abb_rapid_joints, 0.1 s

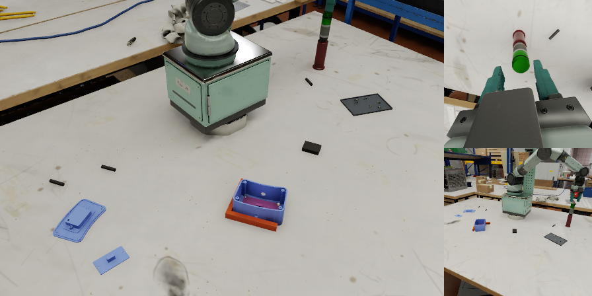R joints -65 48 43 85 -36 61 85, -17 523 250, 0 0 -100, 53 -85 0, 52. Camera 875 -688 816, -59 48 -65, 63 78 0
MoveAbsJ [-65.5,48.4,43.4,84.9,-36.2,61.1,84.6], vmax, fine, tool0;
g_MoveTo 51.8;

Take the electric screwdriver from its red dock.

MoveAbsJ [-65.5,48.3,43.4,85.0,-36.2,60.9,84.6], vmax, fine, tool0;
